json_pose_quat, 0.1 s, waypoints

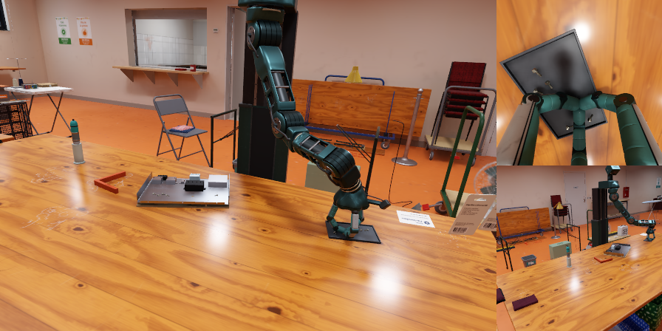R 414 335 1, 7 1 -100, 67 -74 3, 0, tips 0 -8 136, 7 4 136, -7 4 136. Base. Camera 1263 180 494, -93 -17 -34, -19 98 5
{"arm": {"position": [0.414, 0.335, 0.001], "rotation": [0.005, 0.932, 0.362, 0.034], "gripper": 0.000, "thumb": [0.000, -0.008, 0.136], "index": [0.007, 0.004, 0.136], "middle": [-0.007, 0.004, 0.136]}, "base": [0.000, 0.000, 0.000]}

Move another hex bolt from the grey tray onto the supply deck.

{"arm": {"position": [0.414, 0.334, 0.017], "rotation": [0.005, 0.933, 0.357, 0.034], "thumb": [0.000, -0.006, 0.134], "index": [0.002, 0.001, 0.133], "middle": [-0.003, 0.002, 0.133]}}
